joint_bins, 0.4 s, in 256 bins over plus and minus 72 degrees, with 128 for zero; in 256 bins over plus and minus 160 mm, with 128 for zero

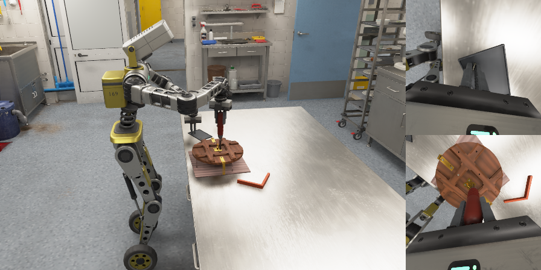R joints 85 39 -82 93 86 -95 -6, 478 -173 250, 0 0 -100, 87 -50 0, 31. L joints 38 51 -71 105 -126 77 140, 362 230 15, 0 0 -100, 100 -5 0, 8. Torso joints 462. Base. Camera 214 -1779 926, 10 90 -42, 99 -11 -1

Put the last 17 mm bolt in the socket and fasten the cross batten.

128 128 128 128 128 128 128 0 128 128 128 129 128 128 128 0 128 128 128 128
